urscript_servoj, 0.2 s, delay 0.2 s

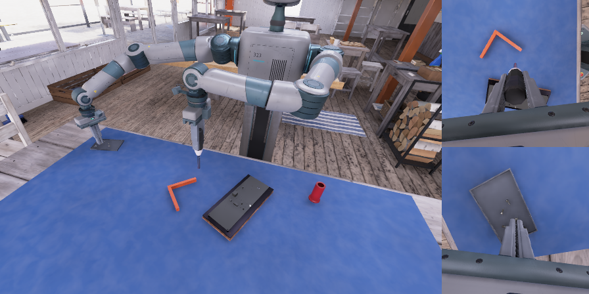R joints 53 81 -80 58 -80 64 -95, 419 -817 31, -1 1 -100, 94 -34 -1, 2. L joints 88 -8 -84 83 -94 96 -3, 525 -192 248, 0 0 -100, -100 6 0, 32. Torso joints 737. Base. Camera 1121 57 726, -77 -20 -61, -29 96 4
servoj([0.9209, 1.4072, -1.3964, 1.0201, -1.4004, 1.1215, -1.6639]) # right
rq_move(250) # right
servoj([1.5279, -0.1411, -1.4690, 1.4403, -1.6327, 1.6696, -0.0573]) # left
rq_move(191) # left
set_torso([0.737])
set_base([0.000, 0.000, 0.0000])

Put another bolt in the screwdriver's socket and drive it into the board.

servoj([0.9352, 1.4350, -1.3844, 1.0642, -1.3956, 1.1451, -1.6500]) # right
rq_move(244) # right
servoj([1.5295, -0.1409, -1.4683, 1.4425, -1.6323, 1.6708, -0.0552]) # left
rq_move(211) # left
set_base([0.000, 0.000, 0.0003])
